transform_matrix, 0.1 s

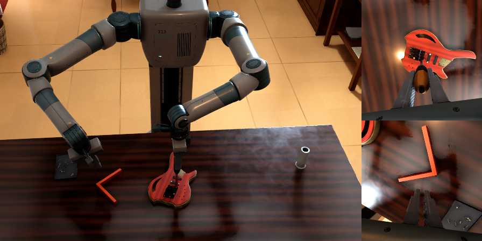R 552 -360 99, -24 20 -95, 24 -94 -26, 9. L 638 -22 191, 0 -1 -100, -100 -2 0, 27. Base. Camera 1805 -134 1547, -72 7 -69, 8 100 3
right matrix: 0.939 0.243 -0.243 0.552 0.293 -0.936 0.196 -0.360 -0.180 -0.256 -0.950 0.099; gripper: 0.009
left matrix: 0.023 -1.000 -0.004 0.638 -1.000 -0.023 -0.006 -0.022 0.006 0.004 -1.000 0.191; gripper: 0.027
base: 0.000 0.000 0.000

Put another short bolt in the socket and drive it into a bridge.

right matrix: 0.976 0.049 -0.211 0.543 0.085 -0.982 0.166 -0.381 -0.200 -0.180 -0.963 0.094; gripper: 0.010
left matrix: 0.023 -1.000 -0.004 0.638 -1.000 -0.023 -0.008 -0.022 0.008 0.004 -1.000 0.192; gripper: 0.000
